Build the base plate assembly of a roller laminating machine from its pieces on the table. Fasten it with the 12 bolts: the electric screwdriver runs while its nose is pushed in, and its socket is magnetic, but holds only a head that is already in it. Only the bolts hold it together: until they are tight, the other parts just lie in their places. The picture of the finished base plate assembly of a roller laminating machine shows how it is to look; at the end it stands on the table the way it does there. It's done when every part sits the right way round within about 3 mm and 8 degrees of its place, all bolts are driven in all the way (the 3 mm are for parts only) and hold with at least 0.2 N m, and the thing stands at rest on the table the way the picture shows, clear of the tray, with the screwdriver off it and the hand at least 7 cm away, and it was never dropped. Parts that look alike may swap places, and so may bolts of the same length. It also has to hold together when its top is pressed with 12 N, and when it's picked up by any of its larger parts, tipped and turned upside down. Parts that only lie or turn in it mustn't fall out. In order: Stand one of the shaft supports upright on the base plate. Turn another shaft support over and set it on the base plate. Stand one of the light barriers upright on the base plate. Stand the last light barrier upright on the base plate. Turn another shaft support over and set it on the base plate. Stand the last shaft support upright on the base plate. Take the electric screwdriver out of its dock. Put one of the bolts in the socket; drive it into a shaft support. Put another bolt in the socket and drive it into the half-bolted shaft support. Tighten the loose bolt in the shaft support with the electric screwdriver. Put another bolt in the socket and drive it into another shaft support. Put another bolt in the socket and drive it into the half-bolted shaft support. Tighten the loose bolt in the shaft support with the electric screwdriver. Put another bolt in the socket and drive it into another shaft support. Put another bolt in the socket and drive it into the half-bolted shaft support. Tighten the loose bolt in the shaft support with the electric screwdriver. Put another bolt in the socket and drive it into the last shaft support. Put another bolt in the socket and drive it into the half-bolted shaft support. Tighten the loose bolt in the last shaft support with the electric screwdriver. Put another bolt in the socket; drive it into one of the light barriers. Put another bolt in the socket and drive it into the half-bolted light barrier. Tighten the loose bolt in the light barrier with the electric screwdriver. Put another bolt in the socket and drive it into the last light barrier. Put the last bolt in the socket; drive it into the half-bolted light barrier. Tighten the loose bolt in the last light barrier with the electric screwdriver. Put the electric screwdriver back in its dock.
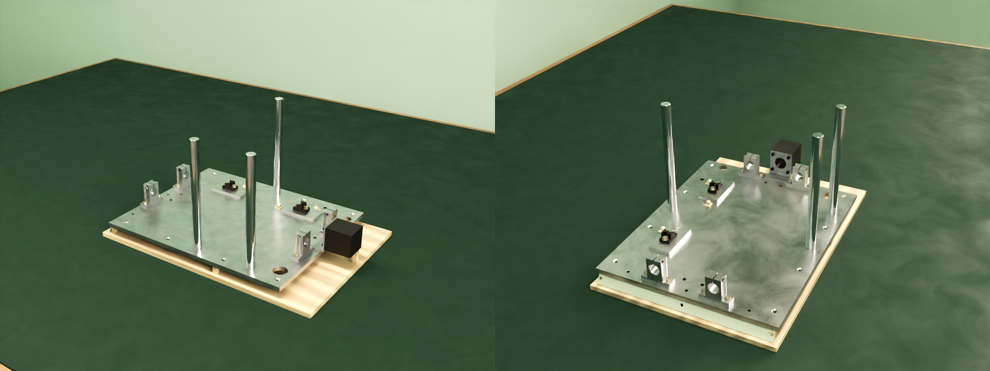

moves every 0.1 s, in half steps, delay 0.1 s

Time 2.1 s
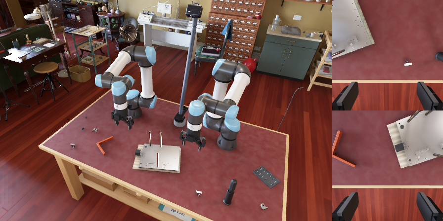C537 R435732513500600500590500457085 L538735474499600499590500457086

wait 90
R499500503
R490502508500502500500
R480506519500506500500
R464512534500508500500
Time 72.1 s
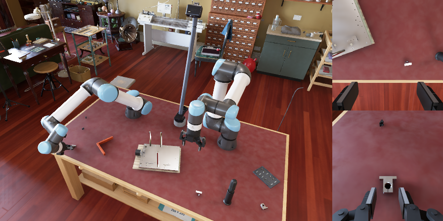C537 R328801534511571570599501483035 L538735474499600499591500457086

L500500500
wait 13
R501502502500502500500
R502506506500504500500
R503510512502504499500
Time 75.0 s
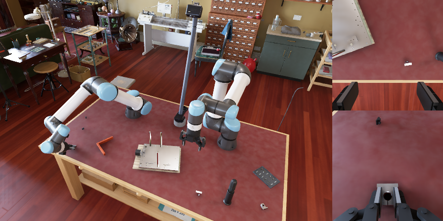C537 R329806540514571569598501480017 L538735474499600499590500457086

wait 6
R501498502
R501494502
R500488500497502499500
R500480500493504499500
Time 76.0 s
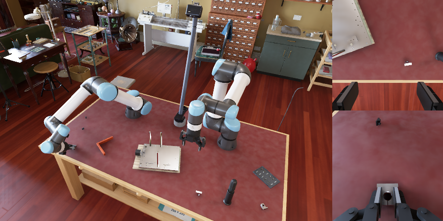C537 R329805540514570570598501480017 L538735474499600499590500457086

R501478502482508499500
R503482503468514500500
R504490505451520501500
R503494507434522501500
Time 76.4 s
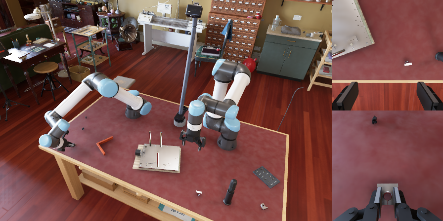C537 R330802540519579559596497474017 L538735474499600499590500457086

R503496507424520505500
R501496508418518511500
R501498508419512518500
R501498508421506523500
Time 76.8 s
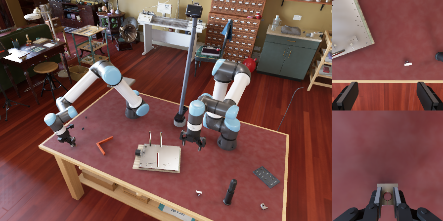C537 R330801542520598508592484465017 L538735474499600499591500457086

R501498508424500531500
R499498509429496537500
R499500509436494539500
R500506506449494534500
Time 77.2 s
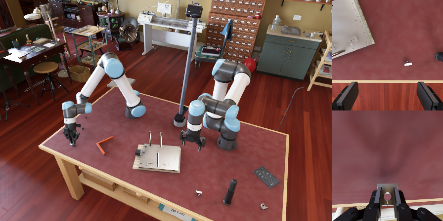C537 R330800543500589455596487474017 L538735474499600499590500457086

R501512504466494522500
R503516503480496515500
R501516502490498508500
R500514500
